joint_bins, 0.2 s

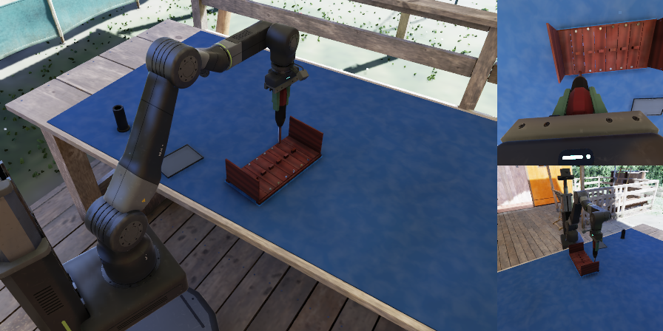R joints -13 44 47 0 89 96, 682 80 182, 0 0 -100, -99 -13 1, 34. Torso joints 303. Base. Camera -75 -755 958, 44 59 -68, 79 -61 -2

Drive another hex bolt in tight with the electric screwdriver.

128 128 128 128 127 128 0 128 128 128 128
